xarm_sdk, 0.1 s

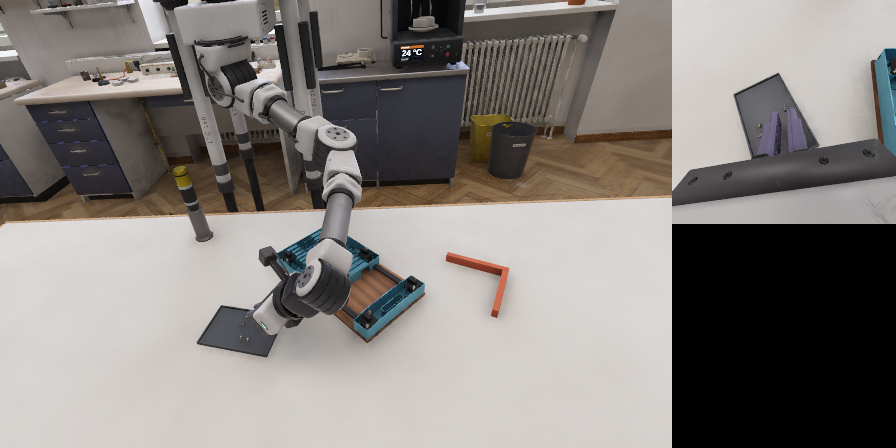R 736 118 41, -35 -68 -64, -89 45 0, 10. Base. Camera 1190 343 573, -81 -9 -58, -6 99 -8
arm.set_servo_cartesian([736.1, 117.8, 41.4, 179.8, -50.0, -116.5])
arm.set_gripper_position(78)
base.move(0.0, 0.0, 0.0)

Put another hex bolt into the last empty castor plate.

arm.set_servo_cartesian([727.8, 101.8, 34.4, 179.8, -50.0, -116.5])
